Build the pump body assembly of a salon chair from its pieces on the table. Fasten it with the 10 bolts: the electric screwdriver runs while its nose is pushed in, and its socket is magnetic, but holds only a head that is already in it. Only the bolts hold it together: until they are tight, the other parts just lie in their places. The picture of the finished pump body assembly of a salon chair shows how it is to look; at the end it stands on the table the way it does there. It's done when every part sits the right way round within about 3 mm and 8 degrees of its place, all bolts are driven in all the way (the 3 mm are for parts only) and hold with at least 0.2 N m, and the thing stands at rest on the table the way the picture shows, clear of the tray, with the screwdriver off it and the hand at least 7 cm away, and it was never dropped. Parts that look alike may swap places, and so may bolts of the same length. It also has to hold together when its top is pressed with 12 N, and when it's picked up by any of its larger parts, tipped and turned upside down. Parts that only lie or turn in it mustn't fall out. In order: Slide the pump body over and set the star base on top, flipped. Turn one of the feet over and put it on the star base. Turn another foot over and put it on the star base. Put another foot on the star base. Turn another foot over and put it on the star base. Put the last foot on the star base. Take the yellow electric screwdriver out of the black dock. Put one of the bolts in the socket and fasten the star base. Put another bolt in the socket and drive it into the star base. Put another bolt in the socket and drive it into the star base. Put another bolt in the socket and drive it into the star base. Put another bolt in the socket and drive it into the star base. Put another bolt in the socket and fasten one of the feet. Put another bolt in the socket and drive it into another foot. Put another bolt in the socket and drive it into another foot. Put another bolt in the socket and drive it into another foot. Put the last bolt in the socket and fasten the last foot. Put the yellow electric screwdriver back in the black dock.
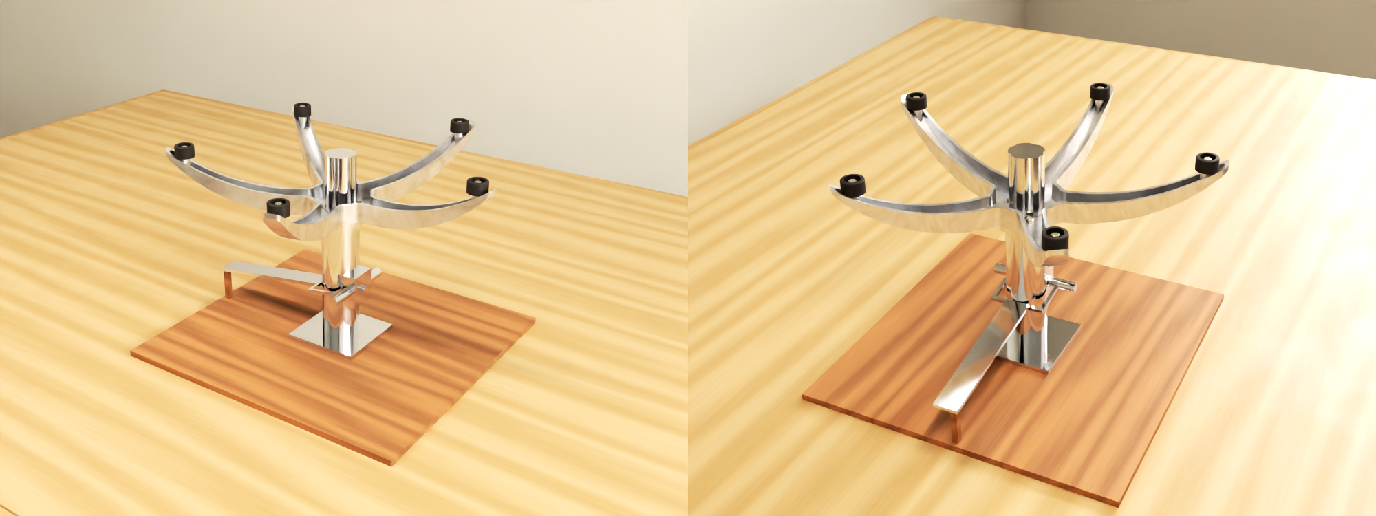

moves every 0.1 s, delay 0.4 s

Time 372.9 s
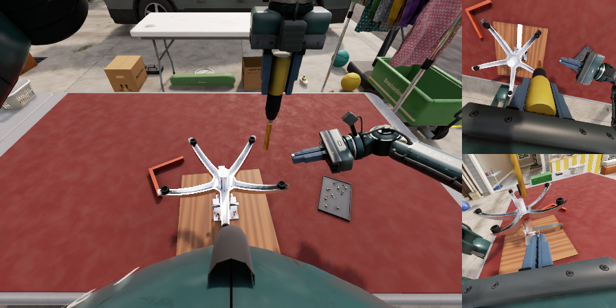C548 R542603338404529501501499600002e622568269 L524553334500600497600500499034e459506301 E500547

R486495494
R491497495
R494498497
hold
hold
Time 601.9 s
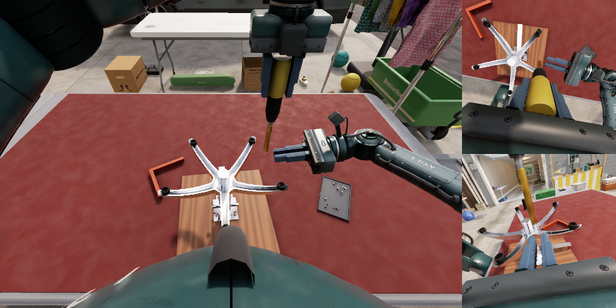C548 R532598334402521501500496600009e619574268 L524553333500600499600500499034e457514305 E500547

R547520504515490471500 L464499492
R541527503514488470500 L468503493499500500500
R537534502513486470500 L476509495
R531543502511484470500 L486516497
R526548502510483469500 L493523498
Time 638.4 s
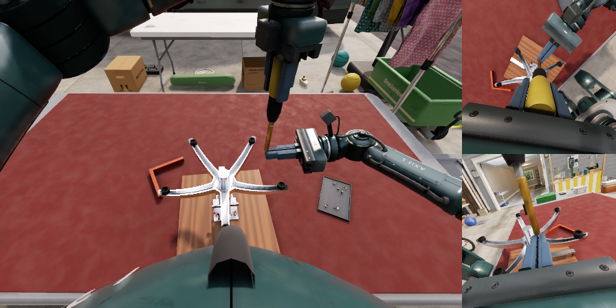C548 R525595334401515501501500600002e617577269 L524553334499600500541500409034e457516306 E500547

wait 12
R500502500500500499514
R500502500500500499508
hold
hold
hold
R500501499
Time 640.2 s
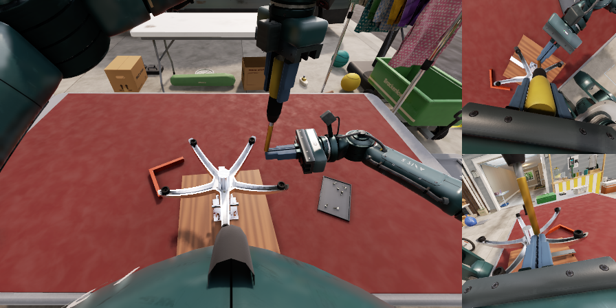C548 R525595334401515501501500600002e617577269 L524553333499600500543500410034e457516306 E500547

R500503499
R499504500
R502503501
R507502500
R515502499501500499500
R522504499502499496500
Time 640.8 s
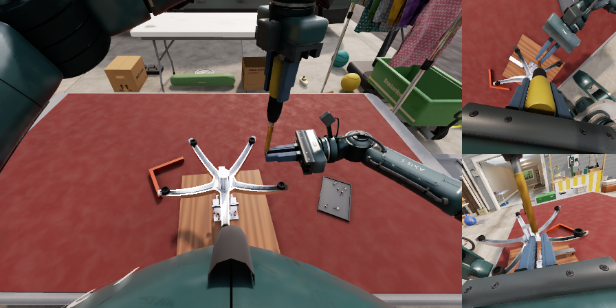C548 R525596334401516502501500600009e617577269 L524553333500600499543499410034e457516306 E500547

R532506499504499492500 L498499499501498500500
R541508498507498487500 L493499499501494500500
R547511497510496482500 L486499498500488500500
R549513498512494477500 L479499497499482500500
R549516498513493473500 L473499495499475500500
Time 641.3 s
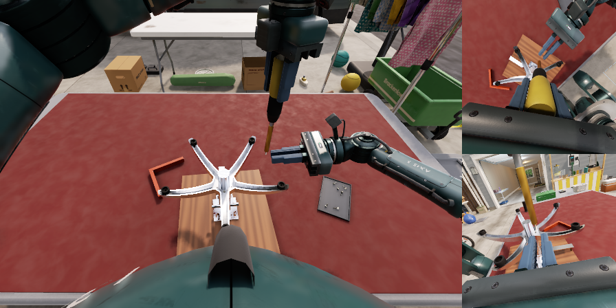C548 R530598334402518501501498600009e619576267 L524553333500600499543499410034e457516306 E500547

R547520497513491471500e511476495 L470500494500470500500
R542526496512489471500 L467500493500468500500
R535531497512488470500 L465500493500467500500e462495495
R529537496511486469500 L464499493500467500500
R525541494509485469500 L467498492500468500500
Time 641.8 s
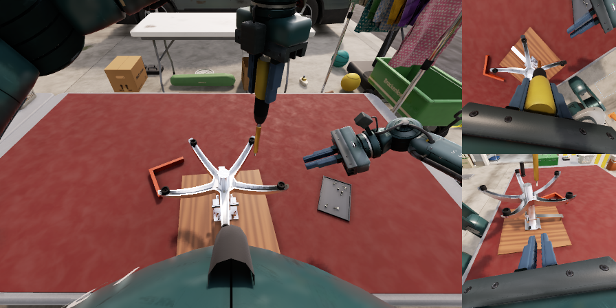C548 R554604332414551500490482598009e626565262 L516553332500600499565500424034e448516306 E500547

R522545494507484469500 L472498489499471500500
R518547495506484470500 L479499487499477500500
R514542497505486474500 L488503486500485500500
R512534499503489479500 L496508486500491500500
R510525500502492484500 L501514489
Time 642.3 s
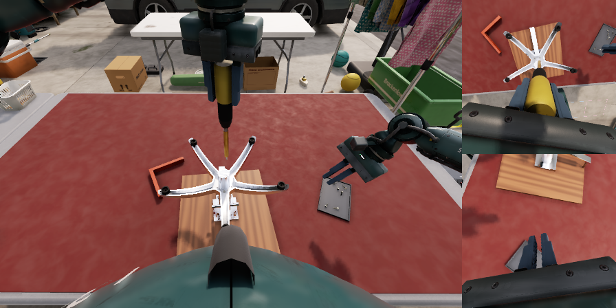C548 R572622330453588499456477587009e628560263 L498554328501600500596499473034e429514304 E500547

R506517500501494490500 L502520493
R503510499501497495500 L501524497
R501504500500499498500 L500525499
R500501500 L499524500
L499519500
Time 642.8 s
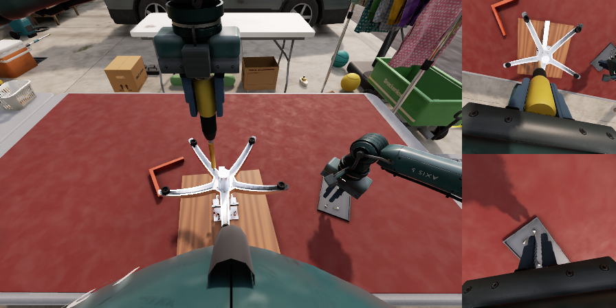C548 R580642329494600499431497572009e623565270 L492557322501600500600499499034e421515302 E500547

L499514500
L500508500
L500504500
hold
hold
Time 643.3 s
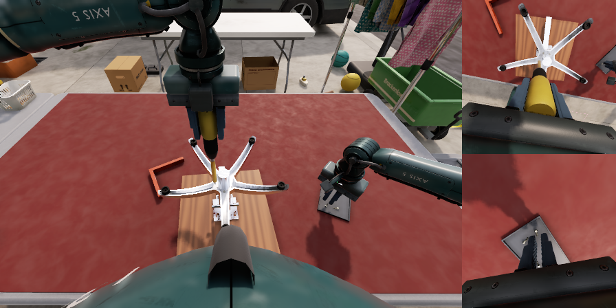C548 R581645328499600499429500570009e622566270 L492570321501600499600499498034e419521303 E500547

hold
hold
hold
hold
hold
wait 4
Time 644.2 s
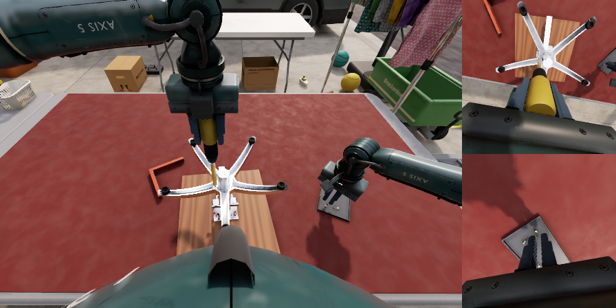C548 R581644328499600499429500570009e622566270 L492572321501600499600499498034e419522304 E500547

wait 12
L501500500
L502501501
L502502502
L502501503
L502501502
L501501502
hold
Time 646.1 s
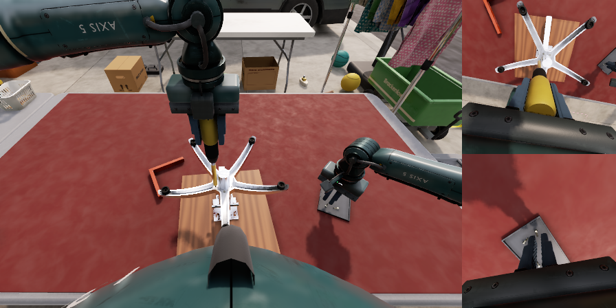C548 R581644328499600499429500570009e622566271 L492573321501600499600499498034e419522304 E500547

L500499500
hold
hold
hold
hold
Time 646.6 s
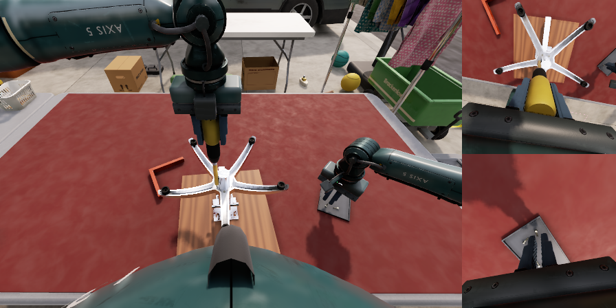C548 R581644328499600499429500570009e622566271 L493574322501600499600499498034e420523304 E500547

hold
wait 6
L500500500
L500501500
L500502499
L500502499
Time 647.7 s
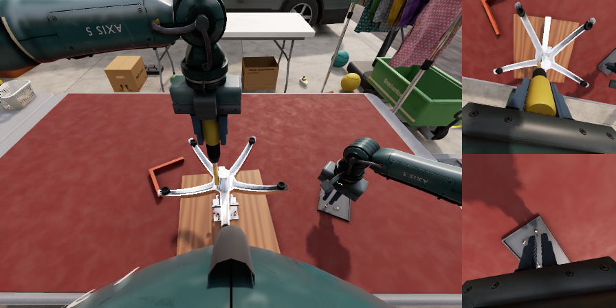C548 R581644328499600499429500570009e622566270 L493573322501600499600499498034e420523304 E500547

L500503499
L500503500
L500503500
L500502500
L500502500
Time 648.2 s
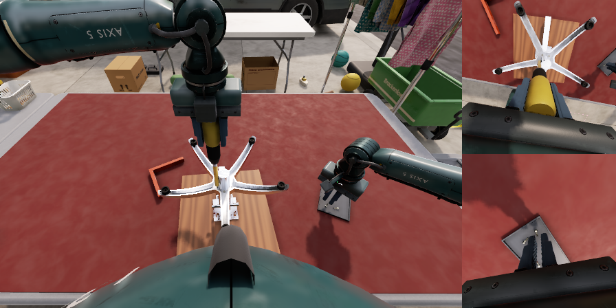C548 R581644328499600499429500570009e622566270 L493575322501600499600499498034e420523304 E500547

L500502500
L500499500
hold
hold
hold
hold
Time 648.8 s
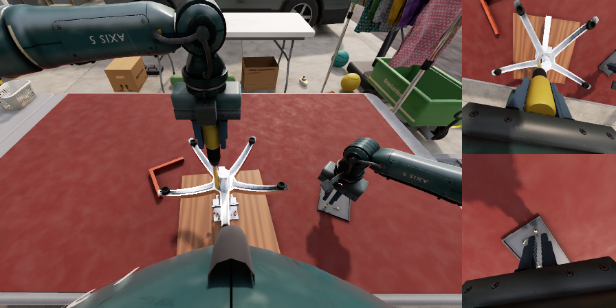C548 R581644329499600499429500570009e622566271 L493576322501600499600499498034e420524305 E500547

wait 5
L500500500
L501502500
L501504500
hold
L500504500
hold
hold
hold
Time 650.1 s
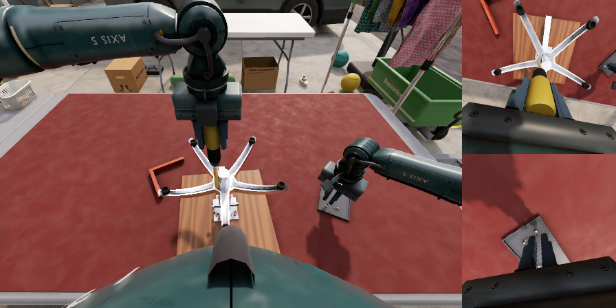C548 R581644329499600499429500570009e622566271 L493577322500600499600500498034e420524305 E500547

hold
hold
L500504500
hold
L500503500
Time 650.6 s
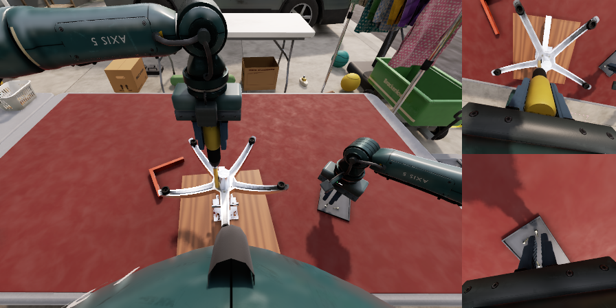C548 R581644329499600499429500570009e622566271 L493577322500600500600499498034e420524305 E500547

hold
L500503500
hold
L500504500
hold
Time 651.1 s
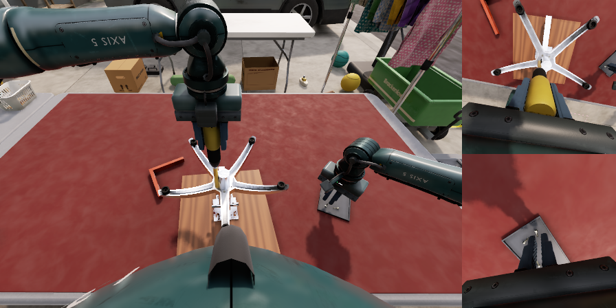C548 R581644329499600499429500570009e622566271 L493577322501600500600499498034e420524305 E500547

hold
hold
hold
hold
L500504500
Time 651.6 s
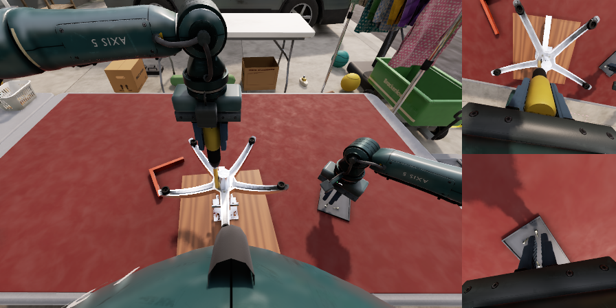C548 R581644329499600499429500570009e622566271 L493577322501600500600499498034e420525305 E500547

hold
hold
hold
hold
hold
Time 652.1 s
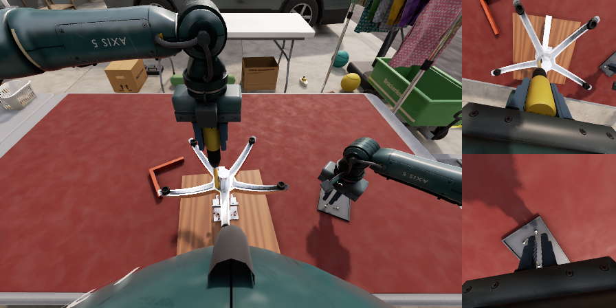C548 R581644329499600499429500570009e622566271 L493577322501600500600499498034e420525305 E500547

hold
L500504500
hold
hold
hold
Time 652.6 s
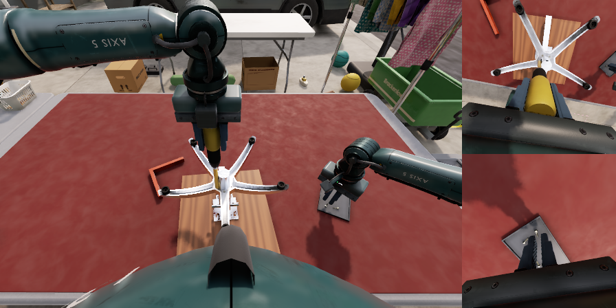C548 R581644329499600499429500570009e622566271 L493577322501600500600499498034e420525305 E500547

hold
hold
L500504500
hold
hold
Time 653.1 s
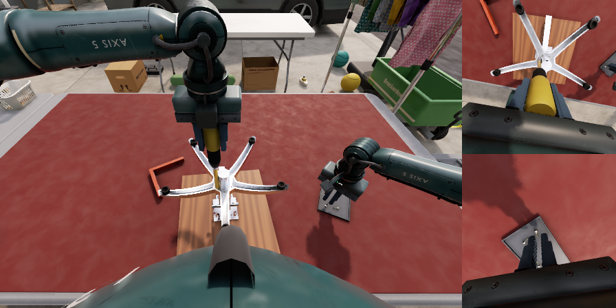C548 R581644329499600499429500570009e622566271 L493578322501600500600499498034e420525305 E500547

hold
hold
hold
hold
L500504500
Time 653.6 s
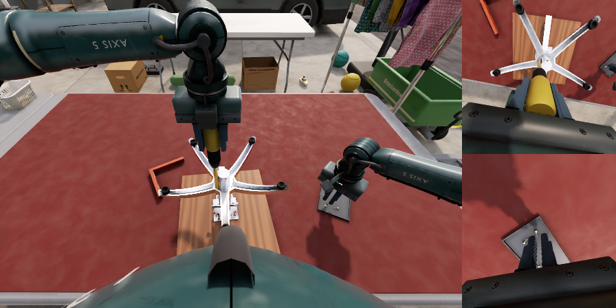C548 R581644329499600499429500570009e622566271 L493578322501600500600499499034e420525305 E500547

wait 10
Le501538506
hold
hold
hold
hold
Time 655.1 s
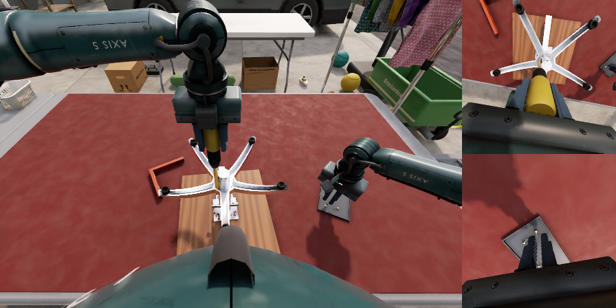C548 R581644329499600499429500570009e622566271 L493578322501600500600499498034e420525305 E500547

hold
hold
hold
hold
hold
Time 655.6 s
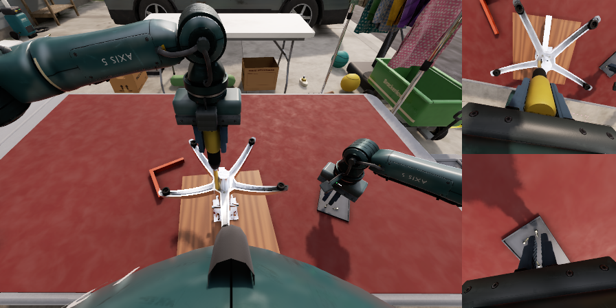C548 R581645329499600499429500570009e622566271 L493579322501600500600499499034e420535306 E500547

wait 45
R501502500 L500502500
R502505500 L500501500
R503509500500501499500 L500499500
R504511501 L500497500
R504511501 L500496499
R503509500500501500500 L500494499
R501506500
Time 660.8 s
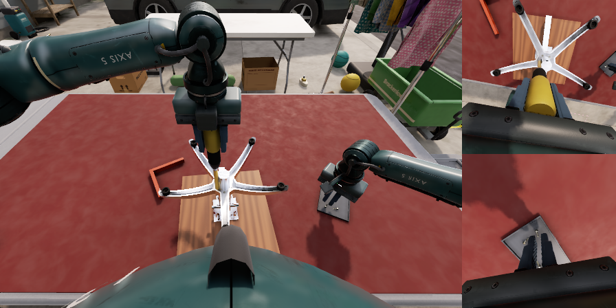C548 R581647329499600499429500570009e622567271 L493579322501600500600499498034e421535306 E500547

R500505500
R499504500
R500503500
hold
hold
